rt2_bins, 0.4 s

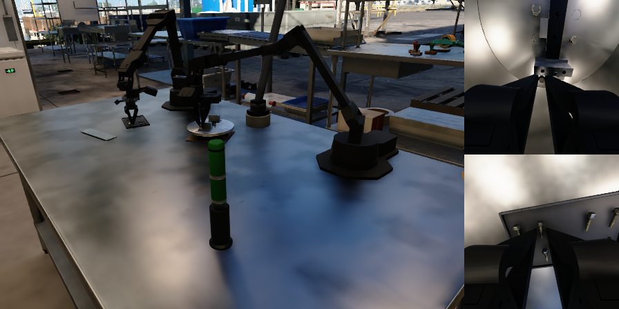R 378 -361 15, 0 0 -100, -37 -93 0, 13. L 285 5 72, 0 1 -100, -55 83 1, 8. Camera 915 945 438, -58 -71 -40, -77 64 -3

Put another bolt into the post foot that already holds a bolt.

0 128 127 128 128 129 126 255 128 128 128 128 128 128 255
